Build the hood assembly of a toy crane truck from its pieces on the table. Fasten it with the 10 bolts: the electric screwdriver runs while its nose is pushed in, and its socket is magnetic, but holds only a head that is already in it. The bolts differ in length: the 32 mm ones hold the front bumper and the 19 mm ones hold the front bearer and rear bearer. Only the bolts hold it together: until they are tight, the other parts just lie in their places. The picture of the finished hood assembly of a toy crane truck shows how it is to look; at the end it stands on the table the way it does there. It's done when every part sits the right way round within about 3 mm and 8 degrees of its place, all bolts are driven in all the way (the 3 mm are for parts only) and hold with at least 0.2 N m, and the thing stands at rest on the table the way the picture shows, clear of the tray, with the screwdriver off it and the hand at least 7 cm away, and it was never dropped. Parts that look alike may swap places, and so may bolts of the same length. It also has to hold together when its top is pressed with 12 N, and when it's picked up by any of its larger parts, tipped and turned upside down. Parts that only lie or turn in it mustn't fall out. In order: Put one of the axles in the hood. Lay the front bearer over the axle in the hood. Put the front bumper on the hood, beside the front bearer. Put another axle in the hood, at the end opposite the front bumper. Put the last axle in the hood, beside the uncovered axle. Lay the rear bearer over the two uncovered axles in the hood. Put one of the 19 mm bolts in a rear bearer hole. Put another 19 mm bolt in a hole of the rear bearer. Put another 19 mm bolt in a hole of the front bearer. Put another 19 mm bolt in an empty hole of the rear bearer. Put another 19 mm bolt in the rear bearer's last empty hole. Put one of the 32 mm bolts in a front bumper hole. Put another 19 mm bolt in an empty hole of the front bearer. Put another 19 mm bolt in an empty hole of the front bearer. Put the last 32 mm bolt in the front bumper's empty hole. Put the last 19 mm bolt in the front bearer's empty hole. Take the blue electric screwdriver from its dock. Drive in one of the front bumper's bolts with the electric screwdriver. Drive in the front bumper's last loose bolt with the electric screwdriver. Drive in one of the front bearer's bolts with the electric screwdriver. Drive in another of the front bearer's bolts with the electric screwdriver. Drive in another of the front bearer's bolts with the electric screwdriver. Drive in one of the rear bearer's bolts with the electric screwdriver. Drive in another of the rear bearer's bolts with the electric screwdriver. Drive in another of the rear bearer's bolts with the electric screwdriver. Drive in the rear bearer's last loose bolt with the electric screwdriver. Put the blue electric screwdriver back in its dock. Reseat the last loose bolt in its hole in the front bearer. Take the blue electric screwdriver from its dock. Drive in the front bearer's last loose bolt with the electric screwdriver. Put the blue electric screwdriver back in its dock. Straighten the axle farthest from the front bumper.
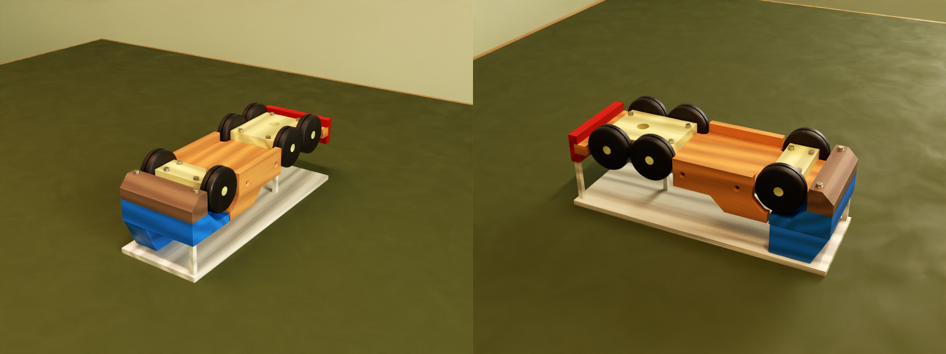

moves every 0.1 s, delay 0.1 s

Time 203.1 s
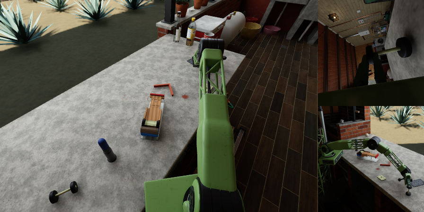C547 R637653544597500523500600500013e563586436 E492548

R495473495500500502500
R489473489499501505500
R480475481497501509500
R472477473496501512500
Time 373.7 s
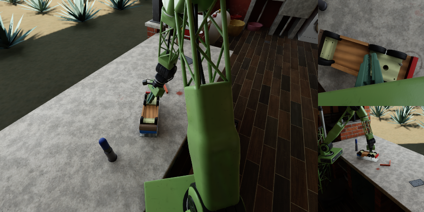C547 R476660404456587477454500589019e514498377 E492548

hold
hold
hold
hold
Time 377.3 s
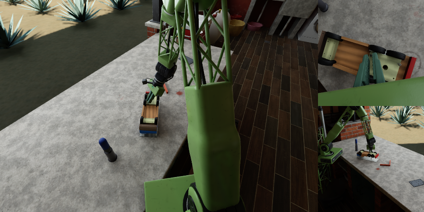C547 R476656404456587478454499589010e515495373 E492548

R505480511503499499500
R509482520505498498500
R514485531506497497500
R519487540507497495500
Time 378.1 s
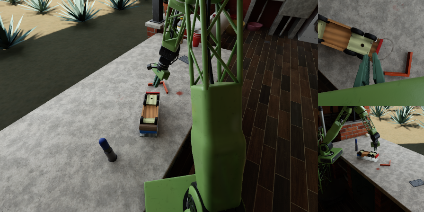C547 R490645433470595490446491583010e522492371 E492548

R525498548507496490500
R524498548507497490500
R525499549507497490500
R525500549507497490500
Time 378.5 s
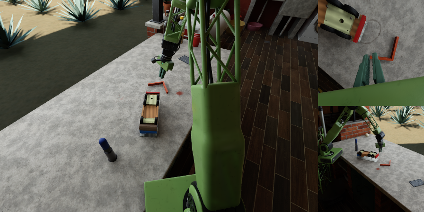C547 R499644452482598497441492580010e523497378 E492548

R524502549507497490500
R523503550507497489500
R524503550507498489500
R524503550507498489500
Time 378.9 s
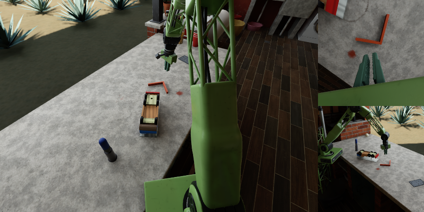C547 R510644474497600506436493576010e524504386 E492548

R524504550508498489500
R524505550508498489500
R525506550508498489500
R525506550508498489500
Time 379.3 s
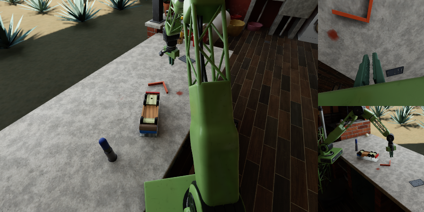C547 R522646499514597518432496573010e524513396 E492548

R524507550508498489500
R524507549509498490500
R523508549509498490500
R523507549509499489500
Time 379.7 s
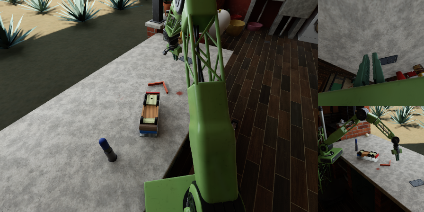C547 R532649520528591530430498571010e525525406 E492548

R522509550509499489500
R522510550509498490500
R522511549510498490500
R522513549510498490500
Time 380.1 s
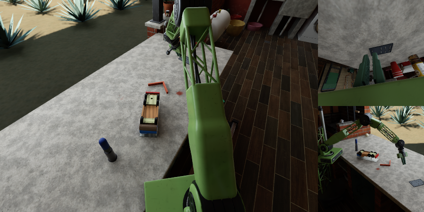C547 R541652539539583540428499570010e526540417 E492548

R522514548510498491500
R522516547510498491500
R520519546509498491500
R519523544509498492500
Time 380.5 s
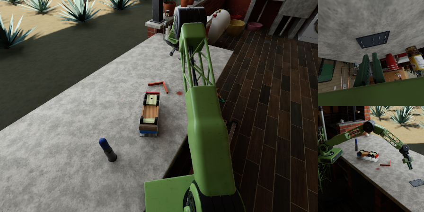C547 R551659563549569553426500568010e528560428 E492548

R518527540509498492500
R515530534508498493500
R509531524505498495500
R506527514
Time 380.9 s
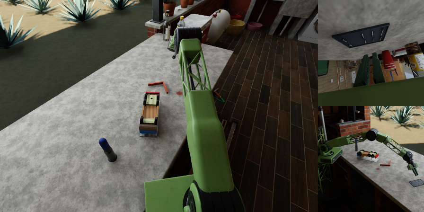C547 R557670576553560560425500566010e530581435 E492548

R503519507502499499500
R501513503
R499505501
R499503500
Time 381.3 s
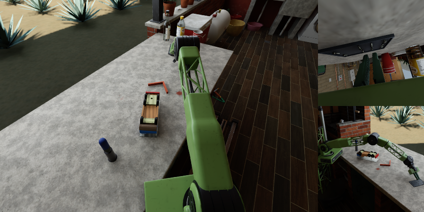C547 R558676579553558562424500565010e530587437 E492548

hold
hold
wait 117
R501500501
R502500503
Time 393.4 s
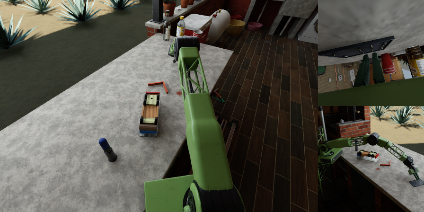C547 R558677579553558562424500565010e530587437 E492548

R504502506499501500500
R507503510500502499500
R510504513500503499500
R510503512500503500500
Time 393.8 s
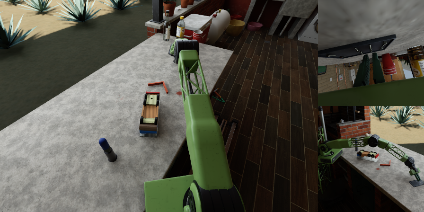C547 R561678583555558560426501567010e532595439 E492548

R507504510
R504505505
R502506502
R501504501
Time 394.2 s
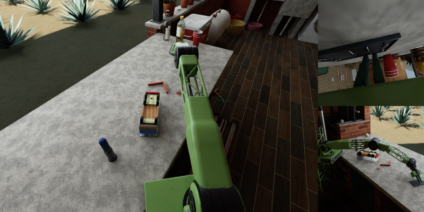C547 R563680586556558559427501568010e533601441 E492548

R500504501500501500500
hold
hold
R500501500500500500490
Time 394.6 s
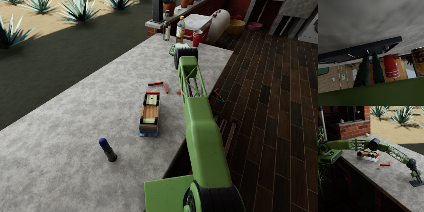C547 R564681586557558559428501569010e532603441 E492548

hold
hold
hold
hold
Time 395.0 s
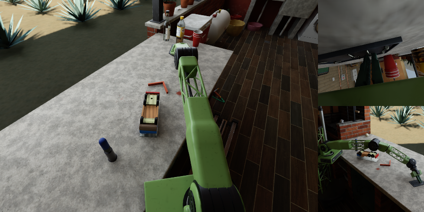C547 R564681586557558559428501569006e532603441 E492548

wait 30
R500497500
R500493500
R500484500
R500478499
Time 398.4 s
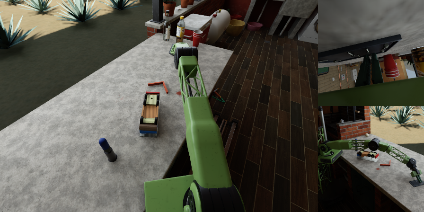C547 R564679586557558559428501569006e532600441 E492548

R499476492499500500500
R499479483497499500500
R498485470493499500500
R498492457490500500500
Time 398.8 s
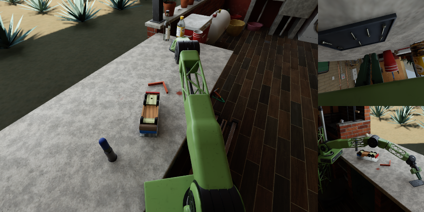C547 R563669579556560557427504568006e532584437 E492548

R497497448489500500500
R497500444488500500500
R496501444488501500500
R496502445488501500500
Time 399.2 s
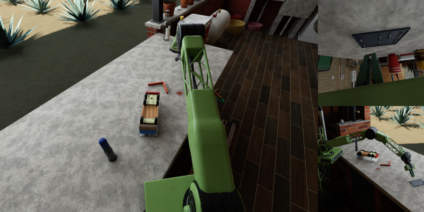C547 R562668559556567548426514566006e531562429 E492548

R497501451490500500500
R499500459492500500500
R499500471494500500500
R499500482496501500500
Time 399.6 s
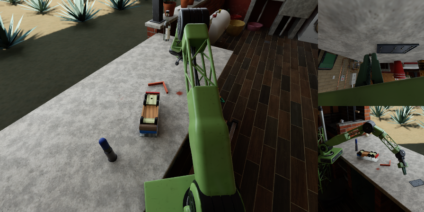C547 R561668538556572540426523563006e531550423 E492548

R500500491
R500500497
hold
hold
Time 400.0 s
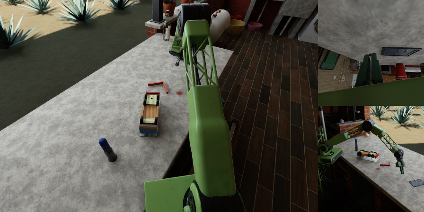C547 R561668535557573538427524564006e531548422 E492548

hold
hold
B495504506
B485512518
B477519530
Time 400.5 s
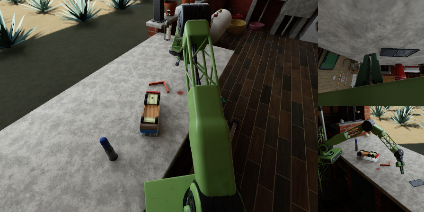C548 R561669535557573537427524564006e530549422 E492548

B476521532
B484515522
hold
hold
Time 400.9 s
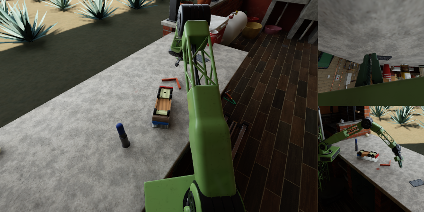C547 R561668535557573538427524564006e531548422 E492548

hold
hold
hold
hold
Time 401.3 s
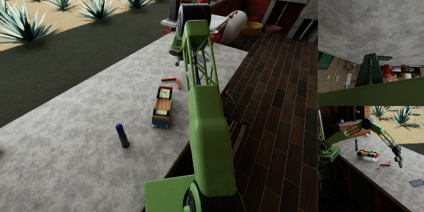C547 R561668535557573538427524564006e531548422 E492548

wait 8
R500499500
R500494499
R498488497501499500500
R495481491503499501500
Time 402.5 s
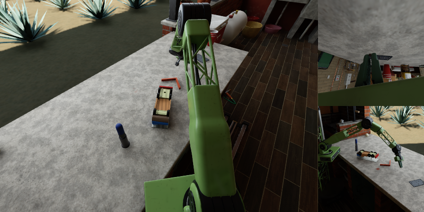C547 R561666535557573538426524563006e531546421 E492548

R492477483503498502500
R487473472504496504500
R482474463504495506500
R479477458503494507500
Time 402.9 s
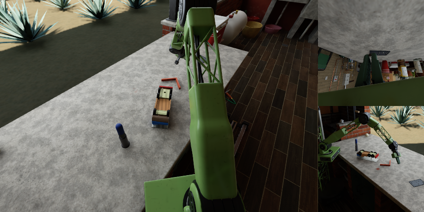C547 R554653521549573547421514560006e530529410 E492548

R478482456502494508500
R477486454502494509500
R476488452501495511500
R475491452500496512500
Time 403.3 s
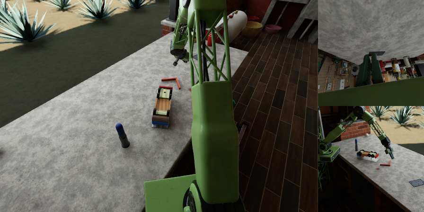C547 R546648503536577553416503554006e529511394 E492548

R475492452499497513500
R476494451498499515500
R476495449498502517500
R476497449497505518500
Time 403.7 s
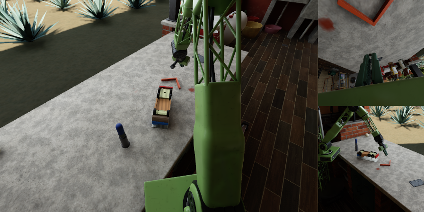C547 R534644479516584552418482554006e530498380 E492548

R475498448495507518500
R475499448495510517500
R478500453496510515500
R485502468496507511500
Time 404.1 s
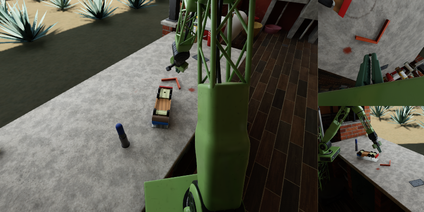C547 R524643459502589545431468565006e530489368 E492548

R492503483497504507500
R495503490498502505500
R495501490499501505500
R495501489498502505500
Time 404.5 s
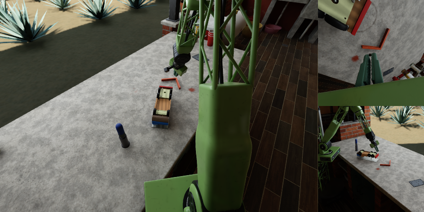C547 R522643454497590543436465568006e530487366 E492548

R495501488498502505500
R495500489497502505500
R495500490497501505500
R495500490497501505500
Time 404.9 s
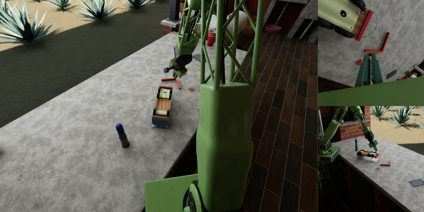C547 R519643449491591541441462571006e531486364 E492548

R491500481496503507500
R483499464493507512500
R477500451490509515500
R476502446488508516500
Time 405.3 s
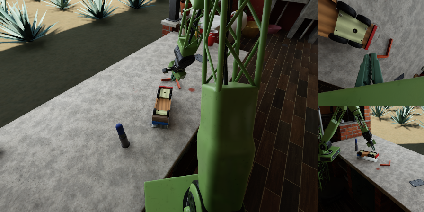C547 R513643435480592534454461580006e531483358 E492548

R476504446486505515500
R476505445485503513500
R475506445484501511500
R475508445483498510500
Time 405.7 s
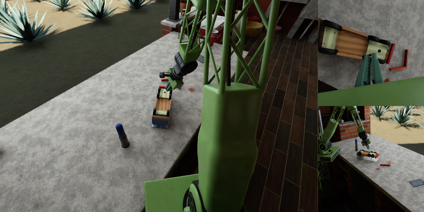C547 R503644411464592516466471589006e531480354 E492548

R478510447482497508500
R480513450481497506500
R484515458482497504500
R489518470486497502500
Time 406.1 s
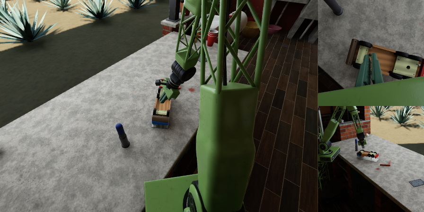C547 R494651388456589488464494593006e528483359 E492548

R494518482490498501500
R497517492
R499513497498500501500
R500508499
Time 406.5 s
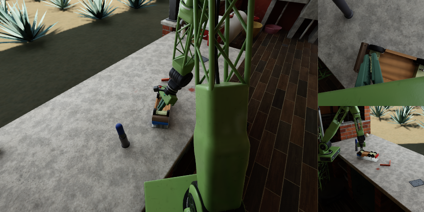C547 R492657385455587482463500593006e526489368 E492548

R500505500
hold
hold
hold
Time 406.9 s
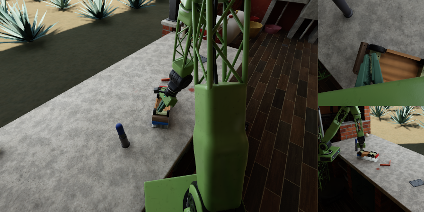C547 R492658385455587482463500593006e525490369 E492548

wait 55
R500501499
R499502499499500500500
R499502499
R499503500
R500502500
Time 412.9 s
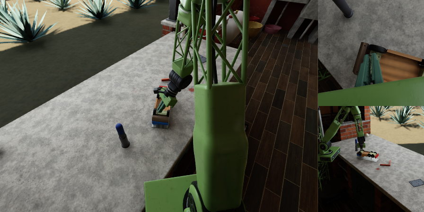C547 R492659384455587481463501593006e525491370 E492548

hold
hold
hold
hold
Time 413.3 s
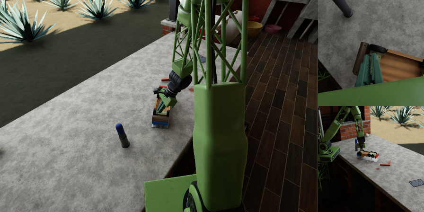C547 R492659384455587481463501593006e525491370 E492548

hold
R500501500
R500502500
R500503500
R500503500
R500502500
